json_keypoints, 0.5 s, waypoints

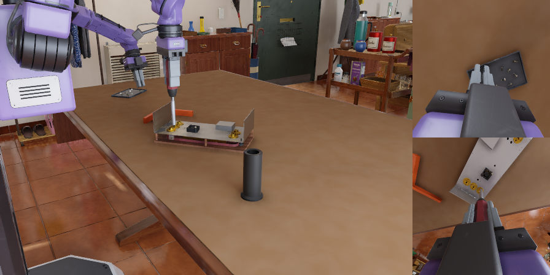R 405 -113 940, -1 0 -100, -4 -100 0, 28. L 526 531 799, 6 -36 -93, -99 -16 0, 8. Base. Camera -7 -1072 1155, 45 82 -35, 88 -48 -2
{"right": {"points": [406.0, -113.0, 1059.8, 406.4, -88.5, 939.9, 404.3, -136.7, 939.7]}, "left": {"points": [519.5, 575.0, 910.3, 512.4, 529.3, 798.7, 540.2, 533.7, 798.7]}, "base": [0.0, 0.0, 0.000]}

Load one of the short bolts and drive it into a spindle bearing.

{"right": {"points": [405.4, -113.3, 1060.0, 405.1, -103.0, 940.0, 404.2, -122.9, 939.9]}, "left": {"points": [520.0, 580.6, 903.7, 511.9, 533.7, 792.6, 540.7, 537.5, 792.6]}}
